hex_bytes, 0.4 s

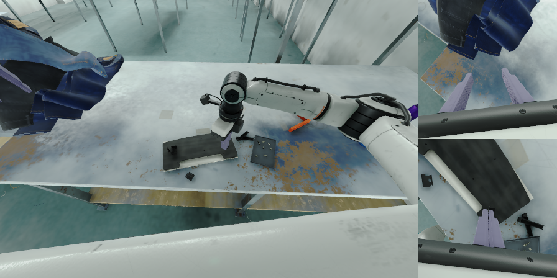R 63 464 306, 0 100 0, 59 0 81, 0. L -634 272 381, -31 88 35, 74 -1 67, 66. Base. Head -6 54. Camera 529, 0 81 59, 100 0 0

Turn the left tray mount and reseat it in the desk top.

83B7B88478027FFE59FF08008008008008008007C7800800800800800
